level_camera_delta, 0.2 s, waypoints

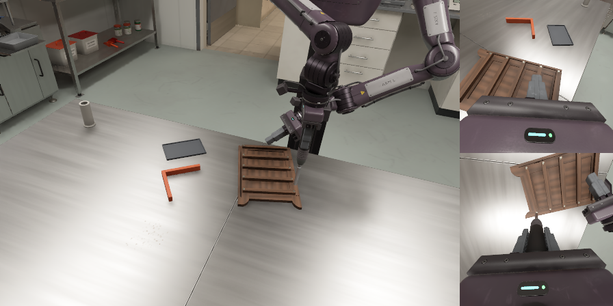R 232 511 746, -1 100 1, 17 0 99, 31. L 166 642 930, -80 59 -14, -18 0 98, 0. Base. Camera 1490, 3 60 80, 100 -4 0

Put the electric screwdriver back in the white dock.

R502499499500500500469 L502500500500500500500 B500481500
